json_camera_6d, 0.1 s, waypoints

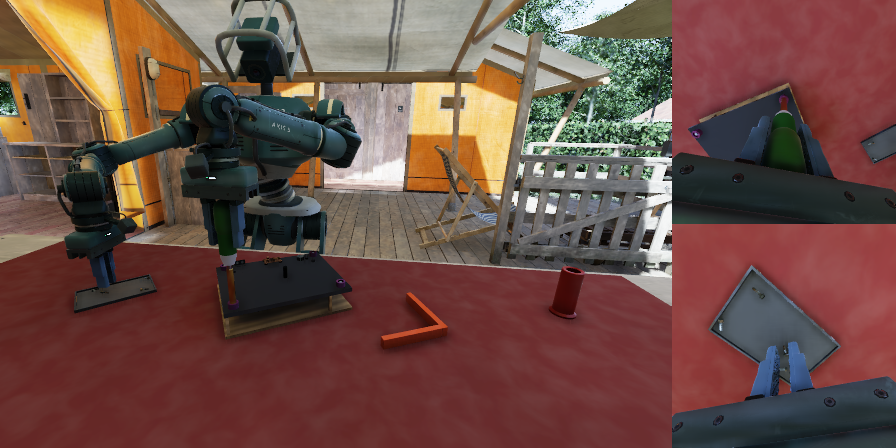R -511 124 689, -1 96 29, 3 29 -96, 13. L -187 24 527, -1 95 30, -98 -7 19, 34. Base. Camera 370, 2 -95 -30
{"right": {"position": [-0.511, 0.124, 0.689], "rotation": [0.999, 0.005, 0.032, 0.030, 0.292, -0.956], "gripper": 0.013}, "left": {"position": [-0.187, 0.024, 0.527], "rotation": [-0.200, 0.293, -0.935, -0.980, -0.071, 0.188], "gripper": 0.034}, "base": [0.000, 0.000, 0.000]}

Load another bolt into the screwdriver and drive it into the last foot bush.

{"right": {"position": [-0.512, 0.126, 0.689], "rotation": [0.999, 0.002, 0.041, 0.038, 0.292, -0.956], "gripper": 0.016}, "left": {"position": [-0.187, 0.030, 0.529], "rotation": [-0.201, 0.296, -0.934, -0.980, -0.071, 0.188], "gripper": 0.000}, "base": [0.000, -0.001, 0.000]}
